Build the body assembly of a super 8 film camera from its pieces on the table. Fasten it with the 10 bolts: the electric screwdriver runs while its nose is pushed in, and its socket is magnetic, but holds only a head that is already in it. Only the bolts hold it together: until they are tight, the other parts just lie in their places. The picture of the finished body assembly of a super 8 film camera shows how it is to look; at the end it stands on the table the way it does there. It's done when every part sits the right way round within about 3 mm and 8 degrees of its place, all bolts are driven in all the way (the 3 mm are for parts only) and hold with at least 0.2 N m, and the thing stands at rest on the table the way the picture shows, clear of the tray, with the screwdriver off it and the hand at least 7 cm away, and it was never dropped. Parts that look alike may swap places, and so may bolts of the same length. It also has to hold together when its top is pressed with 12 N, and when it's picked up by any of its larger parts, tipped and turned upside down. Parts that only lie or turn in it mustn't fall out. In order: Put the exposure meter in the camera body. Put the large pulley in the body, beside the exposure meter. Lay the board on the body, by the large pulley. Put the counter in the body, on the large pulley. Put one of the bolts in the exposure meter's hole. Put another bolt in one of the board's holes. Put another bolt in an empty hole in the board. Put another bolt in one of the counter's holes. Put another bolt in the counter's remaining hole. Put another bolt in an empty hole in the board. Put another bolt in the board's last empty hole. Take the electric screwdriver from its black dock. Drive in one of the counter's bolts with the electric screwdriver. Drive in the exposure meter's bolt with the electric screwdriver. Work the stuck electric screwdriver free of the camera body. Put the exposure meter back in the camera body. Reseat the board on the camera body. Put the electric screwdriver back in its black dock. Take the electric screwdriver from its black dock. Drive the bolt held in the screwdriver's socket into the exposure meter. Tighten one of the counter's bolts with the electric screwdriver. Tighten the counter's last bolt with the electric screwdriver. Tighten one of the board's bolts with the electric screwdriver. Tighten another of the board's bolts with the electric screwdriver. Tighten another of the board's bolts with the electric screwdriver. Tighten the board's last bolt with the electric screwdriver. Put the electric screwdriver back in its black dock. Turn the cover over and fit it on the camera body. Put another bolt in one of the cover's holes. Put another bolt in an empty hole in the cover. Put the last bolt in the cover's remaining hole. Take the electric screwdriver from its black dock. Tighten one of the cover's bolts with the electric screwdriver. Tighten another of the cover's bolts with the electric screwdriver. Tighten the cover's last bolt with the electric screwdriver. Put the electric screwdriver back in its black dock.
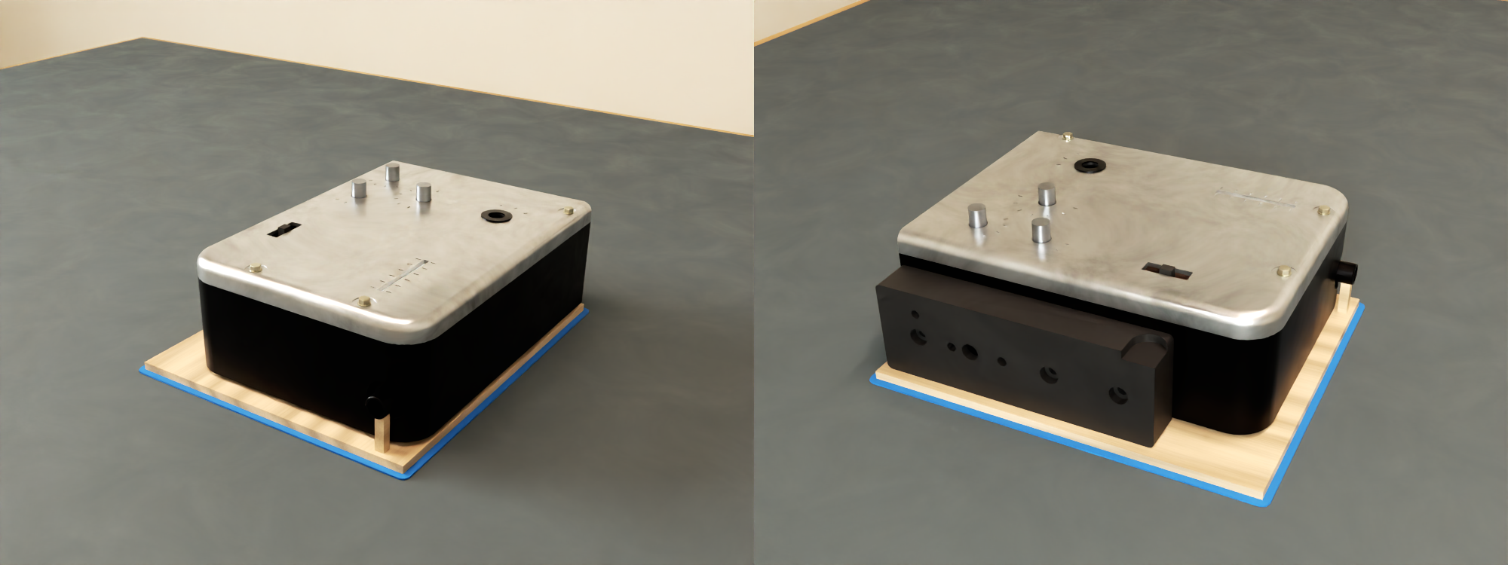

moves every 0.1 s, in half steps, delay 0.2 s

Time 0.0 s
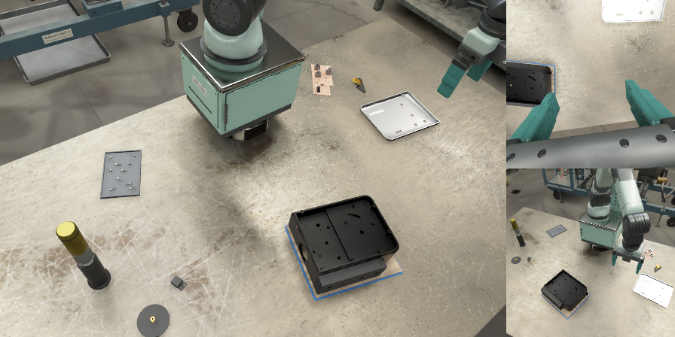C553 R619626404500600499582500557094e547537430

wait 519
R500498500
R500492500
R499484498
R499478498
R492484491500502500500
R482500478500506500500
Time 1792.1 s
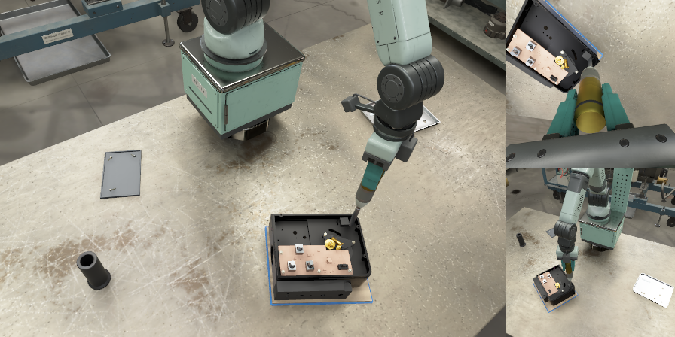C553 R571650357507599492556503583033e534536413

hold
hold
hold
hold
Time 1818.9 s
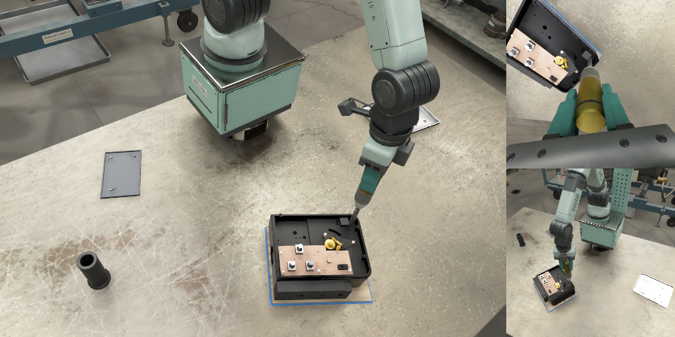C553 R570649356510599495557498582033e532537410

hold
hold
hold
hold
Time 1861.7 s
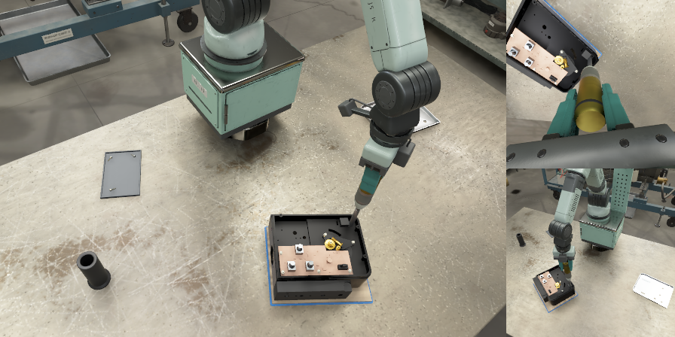C553 R570649355510599496557498582033e532537409

R496502500501500497500
R490502504499500494500
R488502503499500494500
R489502502499500494500
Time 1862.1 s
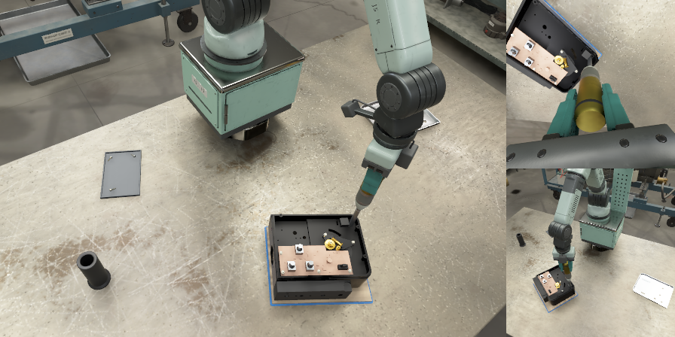C553 R570649355510599496557498582033e533537409

R489502502
R493502500
R500502496503500501500
R505502492505500504500
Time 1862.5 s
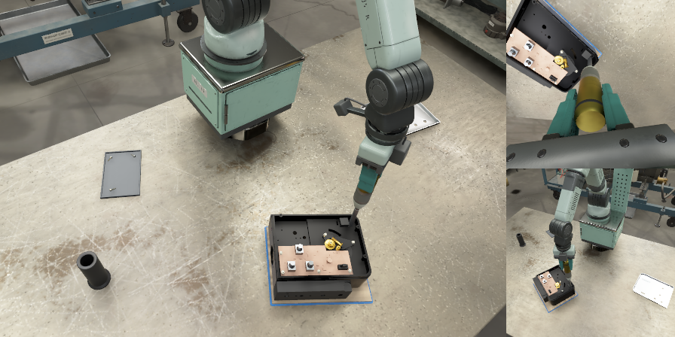C553 R569649356513599494556498583033e530536410

R506502491506500506500
R507502493506500506500
R506502494
R501502497
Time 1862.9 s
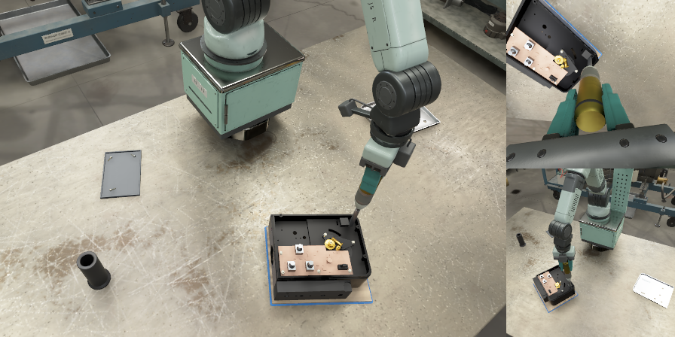C553 R570649355510599496556498583033e532537409

R493502500501500497500
R488502503499500494500
R486502504499502494500
R489502505499500494500
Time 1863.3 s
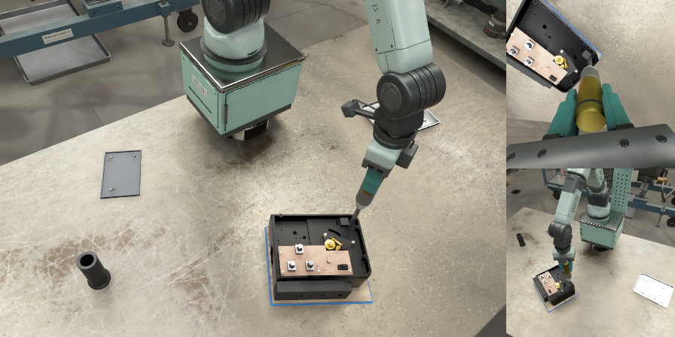C553 R570649355510599496556498583033e532537409

R489504502
R494502499
R500502496503502501500
R505502492505502504500
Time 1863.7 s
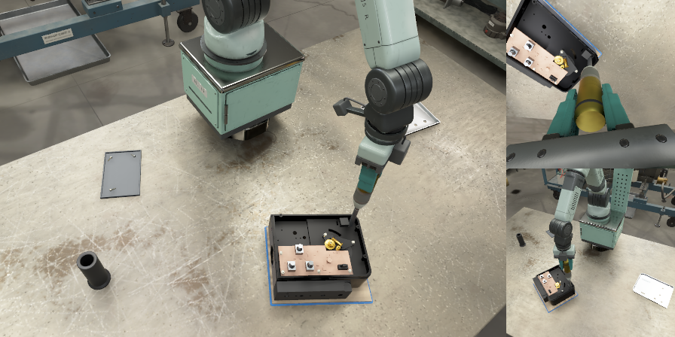C553 R569649356513599494556498583033e530536410

R506502491506500506500
R507502493506500506500
R504502495505500504500
hold
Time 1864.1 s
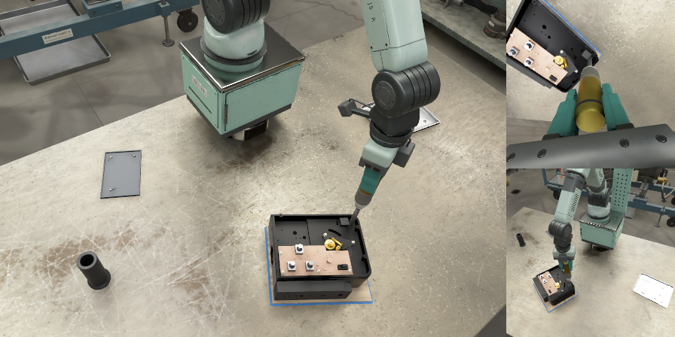C553 R570649355510599496557497582033e532537409

R496502500502500499500
R490502504500500496500
R486502504499500494500
R488502503499500494500
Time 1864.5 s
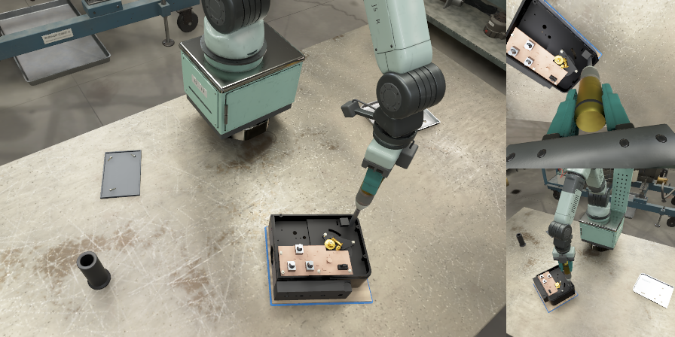C553 R570649355510599496557498582033e532537409

R489502502500500496500
R493502500
R500502496503500501500
R505502492506500506500
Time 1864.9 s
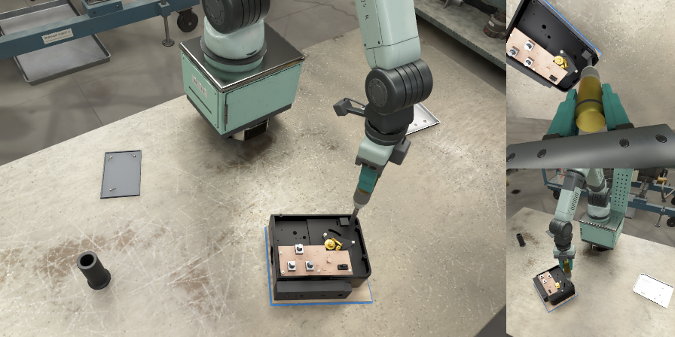C553 R569649356513599494556498583033e530536410

R507502493507500507500
R506502494506500506500
R504502495
hold
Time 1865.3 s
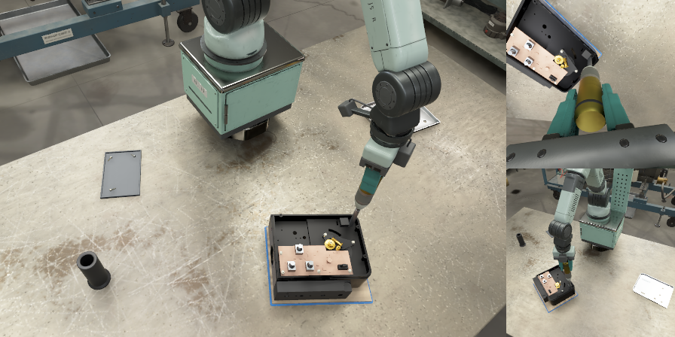C553 R570649355510599496556498583033e532537409

R494502501502500499500
R488502503500500496500
R486502504499502494500
R489502505499500494500
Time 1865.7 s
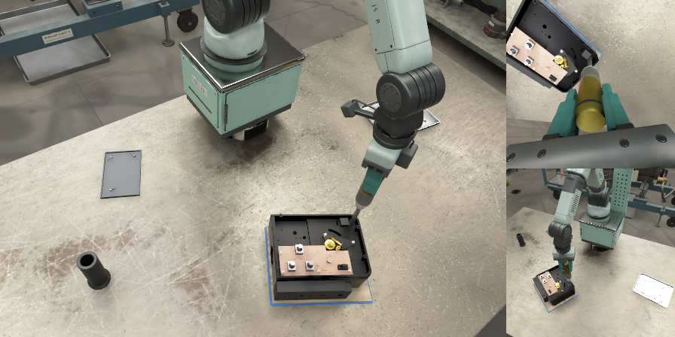C553 R570649355510599496556498583033e532537409

R490502504500500496500
hold
R500502496506500501500
R505502492506500506500
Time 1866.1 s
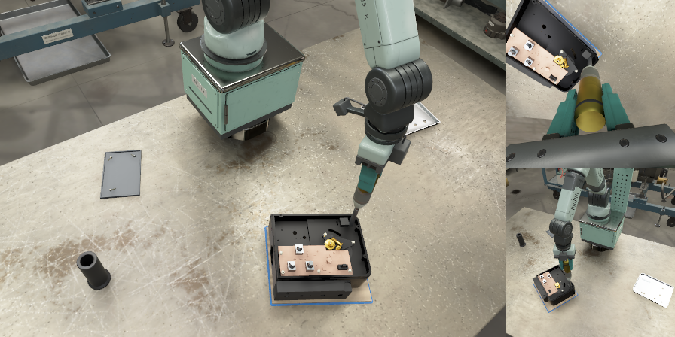C553 R569649356513599494556498583033e530536410

R507502493507500507500
R507502493506500506500
R504502495505500504500
hold
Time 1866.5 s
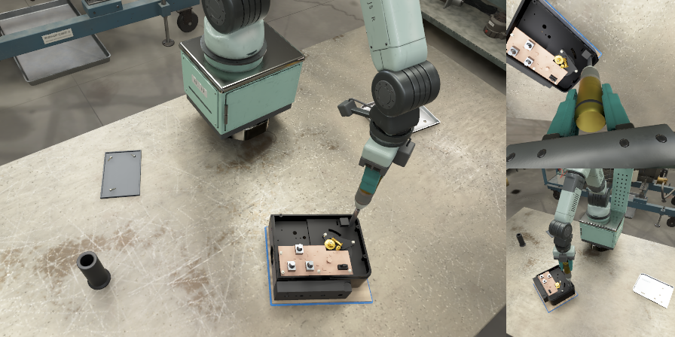C553 R570649355510599496556498583033e532537409

R496502500502500499500
R490502504500500496500
hold
hold
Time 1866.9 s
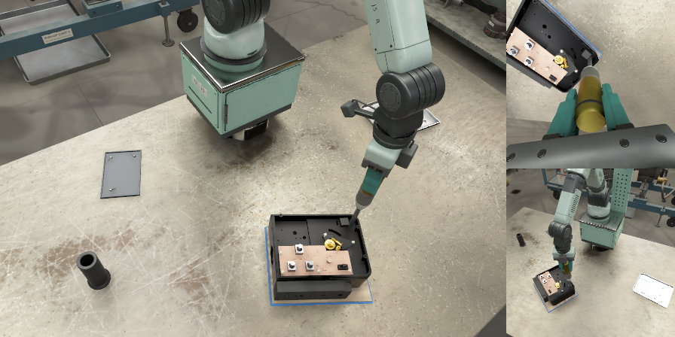C553 R570649355510599496556498583033e532537409

hold
hold
hold
hold
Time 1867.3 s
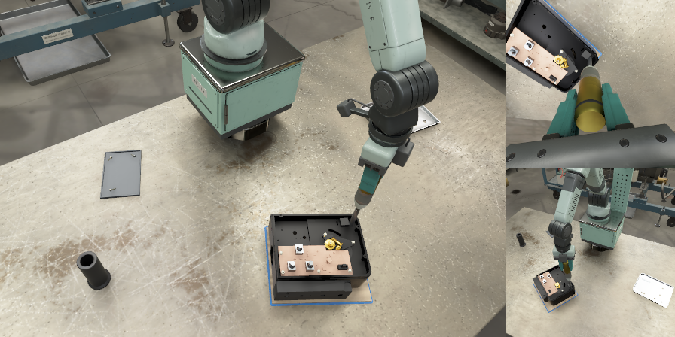C553 R570649355511599495556497583033e531537410

hold
hold
hold
hold
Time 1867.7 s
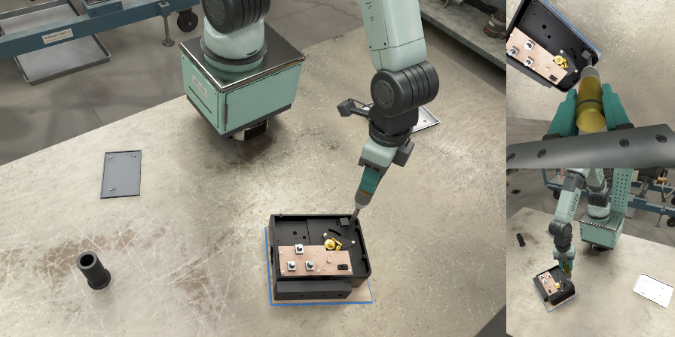C553 R570649355511599495556497583033e531537410

hold
hold
R496502498
R496502498503500498500
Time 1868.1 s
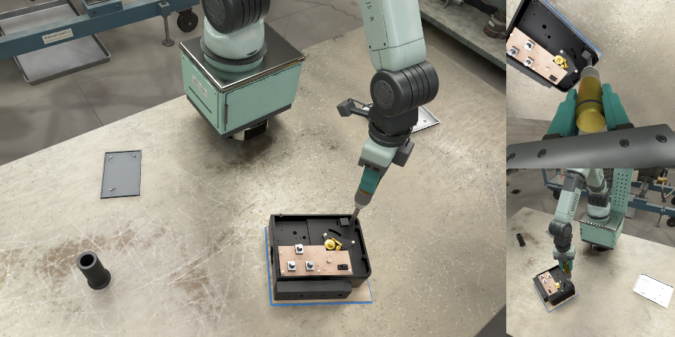C553 R570649355511599495556497583033e531537410

R492502498501500494500
R488502500500500493500
R488502500500500493500
hold
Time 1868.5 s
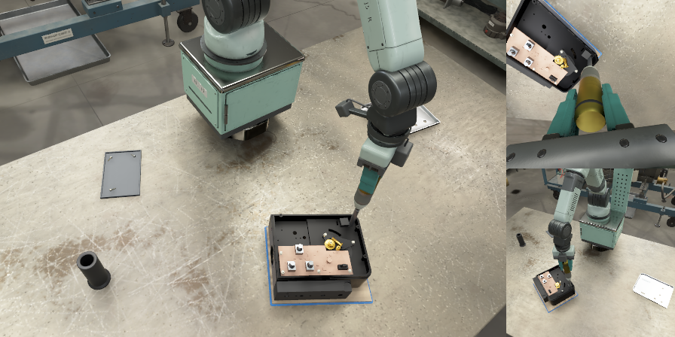C553 R569649355513599495556497583033e530536410

R497502495504502500500
R505502492505502504500
R507502493506500506500
R507502493506500506500
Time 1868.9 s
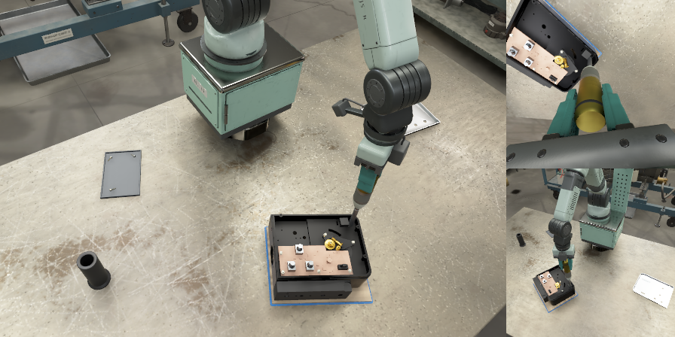C553 R569649355513599495556497582033e531537409

R504502495505500504500
R502500496
R494500499502500499500
R489502502500500496500
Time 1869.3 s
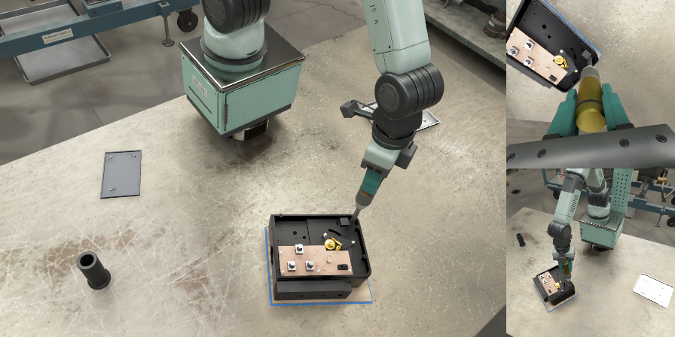C553 R570649355510599497557497582033e532538409

R485502502500500493500
R487502501500500493500
R488502500500500493500
hold
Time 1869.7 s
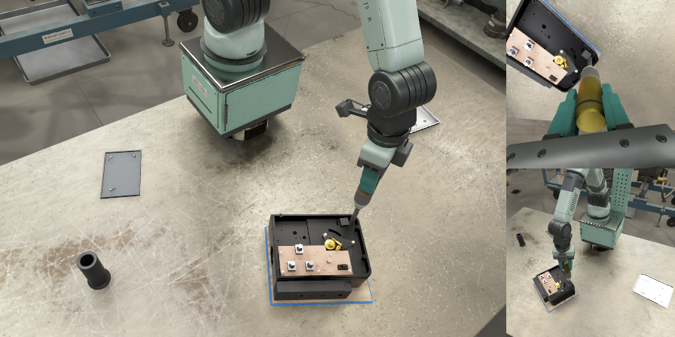C553 R569649355513599495556497583033e530536409

R498502497503502501500
R503502493505502504500
R505502492506500506500
R507502493506500506500
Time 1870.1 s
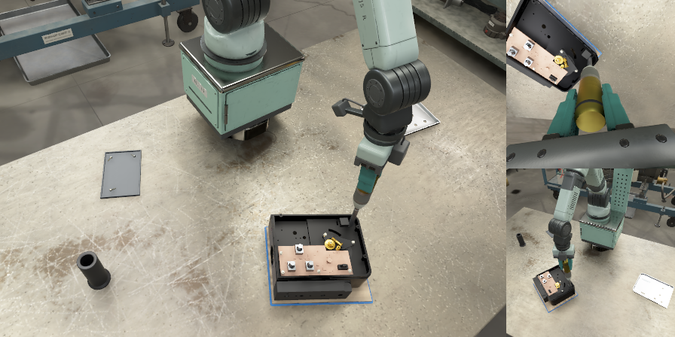C553 R569649356513599495556497583033e530536410

R506502494506500506500
hold
R496502500502500499500
R488502503499500494500
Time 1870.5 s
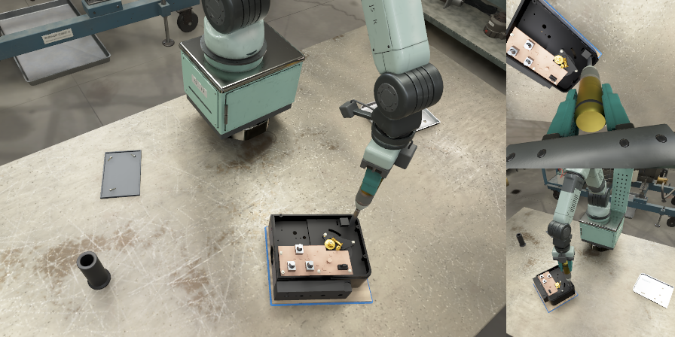C553 R571649354510600497557497582033e532538409

R486502504500500493500
R487500501500500493500
R488502500
R492502498502500496500
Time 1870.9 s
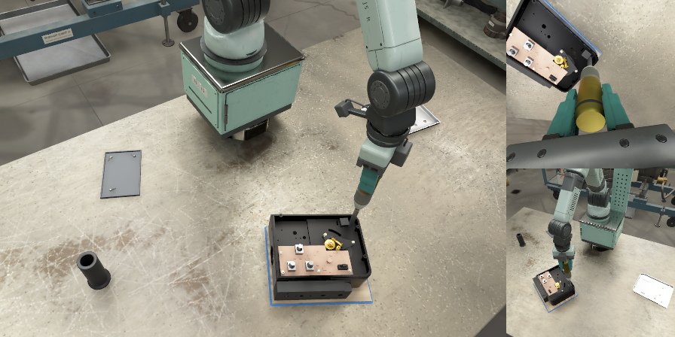C553 R569649355513599495556497583033e530536409

R498502497503500501500
R503502493505500504500
R507502493506502506500
R507502493506502506500
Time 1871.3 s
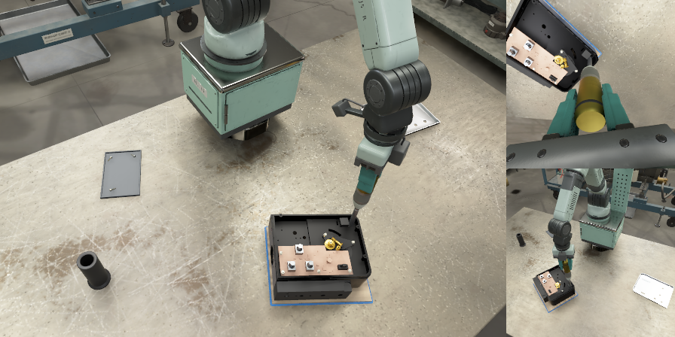C553 R569649355513599495556497583033e530536409

R506500494503500505500
hold
R494502499502500499500
R488502500499500494500
